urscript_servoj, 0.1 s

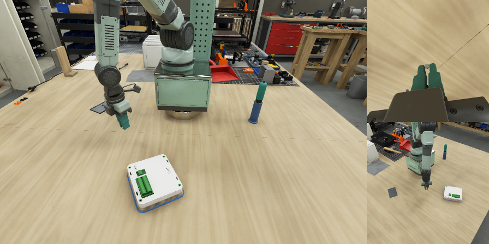R joints 28 43 -9 129 22 16 -18, 270 -227 85, -10 7 -99, -63 -78 1, 8. Camera 887 24 534, -82 -2 -57, -4 100 2
servoj([0.4929, 0.7589, -0.1568, 2.2458, 0.3927, 0.2810, -0.3224])
rq_move(232)

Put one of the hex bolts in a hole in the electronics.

servoj([0.4182, 0.7245, -0.0452, 2.3441, 0.5053, 0.0440, -0.2364])
rq_move(239)
